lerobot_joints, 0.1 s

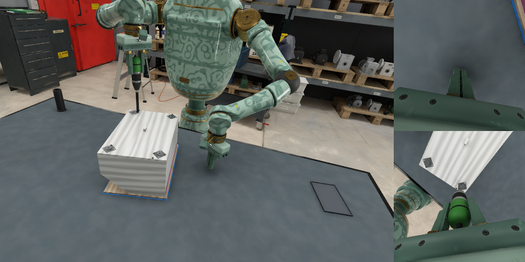R joints 88 10 -74 86 130 -131 45, 465 -6 337, -1 0 -100, 97 -23 -1, 34. L joints 42 53 -68 93 79 -79 -135, 416 326 27, 5 -1 -100, -29 -96 0, 2. Torso joints 389. Base. Camera 1044 589 574, -76 -41 -51, -52 85 10
{"right_j1.pos": 87.8, "right_j2.pos": 9.9, "right_j3.pos": -74.0, "right_j4.pos": 85.8, "right_j5.pos": 130.2, "right_j6.pos": -131.4, "right_j7.pos": 45.3, "right_grip.pos": 31, "left_j1.pos": 41.6, "left_j2.pos": 53.4, "left_j3.pos": -67.9, "left_j4.pos": 92.6, "left_j5.pos": 79.2, "left_j6.pos": -78.9, "left_j7.pos": -135.2, "left_grip.pos": 2, "t1.pos": 388.5, "forward.pos": 0.0, "left.pos": 0.0, "turn_left.pos": 0.0}

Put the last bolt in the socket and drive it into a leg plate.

{"right_j1.pos": 87.3, "right_j2.pos": 9.9, "right_j3.pos": -73.9, "right_j4.pos": 85.9, "right_j5.pos": 129.6, "right_j6.pos": -131.2, "right_j7.pos": 45.0, "right_grip.pos": 23, "left_j1.pos": 45.3, "left_j2.pos": 50.2, "left_j3.pos": -69.9, "left_j4.pos": 87.8, "left_j5.pos": 88.1, "left_j6.pos": -89.4, "left_j7.pos": -133.7, "left_grip.pos": 0, "t1.pos": 388.4, "forward.pos": 0.0, "left.pos": -0.1, "turn_left.pos": 0.0}
